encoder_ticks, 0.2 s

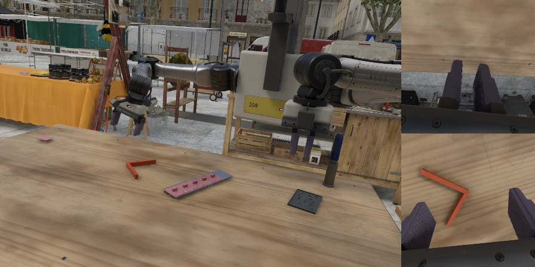R joints 70 91 -77 128 -111 83 30, 370 -475 194, 18 -22 -96, 14 -96 24, 94. L joints 103 39 -95 97 100 -92 60, 545 186 310, 0 0 -100, -5 100 0, 18. Torso joints 303. Base. Camera 1184 249 501, -86 -42 -28, -46 88 9
2839,3085,1167,3507,785,2997,2391,94,3215,2489,971,3147,3185,1001,2735,18,303,0,0,2048

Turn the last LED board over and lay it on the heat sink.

2832,3140,1178,3476,754,2991,2412,94,3215,2488,971,3147,3186,1000,2735,18,303,0,0,2048
